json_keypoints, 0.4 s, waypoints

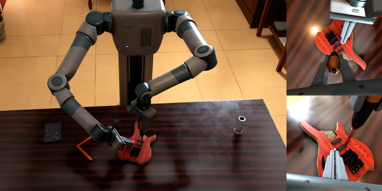R 604 -71 41, -30 62 -73, 90 43 0, 2. L 615 -11 172, 0 -1 -100, -75 -67 1, 28. Base. Camera 1805 -134 1547, -72 7 -69, 8 100 3
{"right": {"points": [639.7, -144.9, 128.6, 594.2, -75.8, 41.0, 613.8, -66.4, 41.0]}, "left": {"points": [615.2, -9.6, 292.5, 597.0, -26.3, 172.7, 632.5, 5.3, 172.3]}, "base": [0.0, 0.0, 0.000]}

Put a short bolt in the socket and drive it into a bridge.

{"right": {"points": [639.9, -144.9, 128.4, 595.2, -75.5, 40.8, 613.2, -66.8, 40.7]}, "left": {"points": [615.3, -9.7, 294.7, 607.6, -17.1, 174.7, 622.7, -3.9, 174.6]}, "base": [0.0, -0.1, 0.000]}
